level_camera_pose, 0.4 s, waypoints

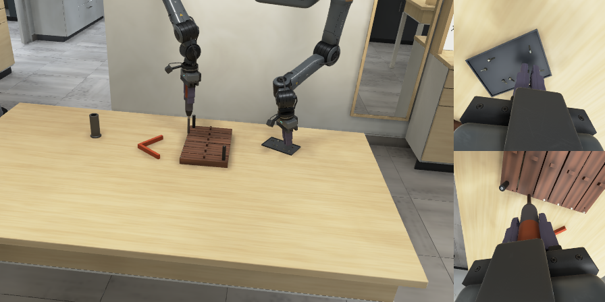R -121 699 1721, 0 100 0, 40 0 -91, 34. L 313 852 1668, 18 98 9, 42 0 -91, 8. Base. Camera 893, 3 48 88, 100 -6 0
R470675680500600500540500409034 L578713667518598509542500409008 B500500500

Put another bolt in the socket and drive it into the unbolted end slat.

R470675680500600500540500409000 L578713667518598509542500409009
